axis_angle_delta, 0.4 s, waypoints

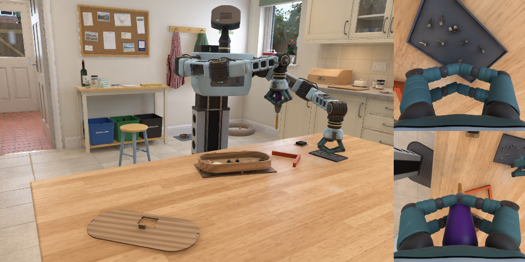R 355 167 984, 0 3 -100, 89 46 1, 4, tips 19 -10 108, 19 10 107, -19 13 108, -19 -12 108. L 550 341 780, -1 -1 -100, 59 80 -1, 0, tips 19 4 108, 19 -5 108, -19 -8 108, -19 2 104. Base. Camera 1621 -702 1228, -91 32 -25, 33 94 2

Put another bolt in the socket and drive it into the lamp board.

right position: 0.4 -1.0 -0.7; rotation: 0.57 0.00 0.82 14.0; gripper: 0.0; thumb: 0.0 0.9 -0.7; index: 0.0 -1.1 -0.8; middle: 0.0 -1.6 -1.4; ring: 0.0 1.4 -1.2
left position: -2.3 -1.2 0.3; rotation: -0.31 0.04 0.95 21.9; thumb: 0.0 -0.9 -0.8; index: 0.0 1.4 -1.3; middle: 0.0 1.1 -1.0; ring: 0.0 -0.8 -0.6
base: 0.0 0.0 0.0
